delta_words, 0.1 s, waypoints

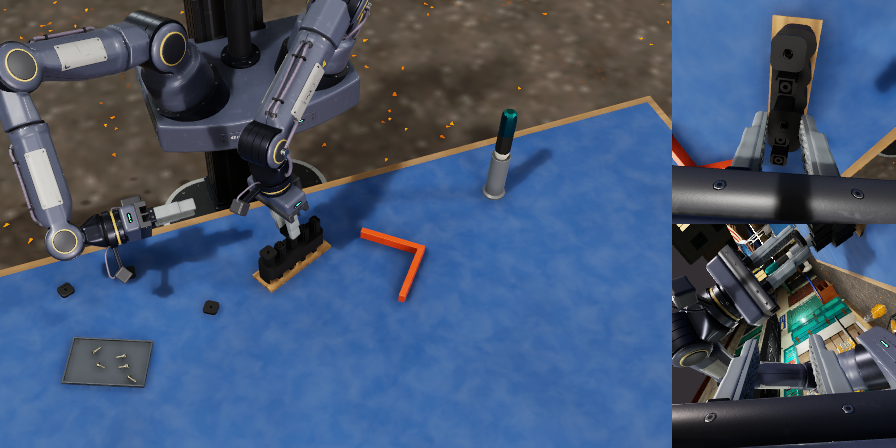R -256 1299 1108, 93 0 36, -18 87 47, 43. L -75 1359 1115, 16 99 1, -70 11 71, 27. Base. Camera 1469, 1 77 64, 100 -1 0

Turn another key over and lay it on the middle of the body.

R right 1 up 1 away 1 tipleft 1 L down 6 tipaway 1 tipright 2 close 10 B500501500
